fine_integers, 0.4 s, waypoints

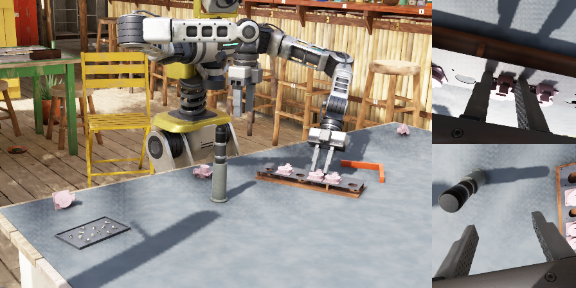R 405 -251 245, 0 0 -100, -31 95 0, 64. L 497 -1 42, 18 -56 -81, 95 30 0, 27. Base. Camera 1397 -1352 589, -67 68 -29, 70 71 2
40544,-25068,24542,4955,-30997,53,6414,49661,-124,4194,15350,20892,-4957,2719,0,0,0

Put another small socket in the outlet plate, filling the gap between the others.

40616,-27791,24491,2821,-31016,-14,7125,49415,425,6116,15370,20922,-4921,2719,6,0,0
